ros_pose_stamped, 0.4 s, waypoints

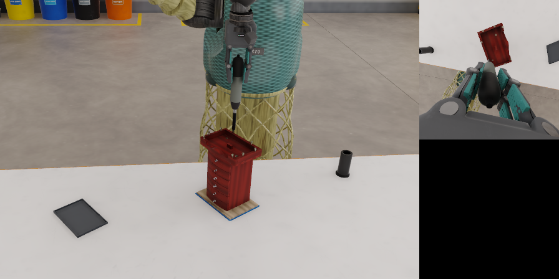R 615 -70 400, 0 -1 -100, 10 -100 1, 30. Base. Camera 1823 -92 854, -87 -4 -49, -6 100 3
pose: {position: {x: 0.6147, y: -0.0703, z: 0.3997}, orientation: {x: 0.999, y: 0.049, z: 0.000, w: 0.003}}
gripper: {position: 0.0300}
base: {forward: 0.0000, left: 0.0000, turn_left: 0.000}

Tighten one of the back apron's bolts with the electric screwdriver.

pose: {position: {x: 0.6110, y: -0.0707, z: 0.3981}, orientation: {x: 0.999, y: 0.049, z: 0.000, w: 0.004}}
gripper: {position: 0.0000}
base: {forward: -0.0001, left: 0.0000, turn_left: 0.000}
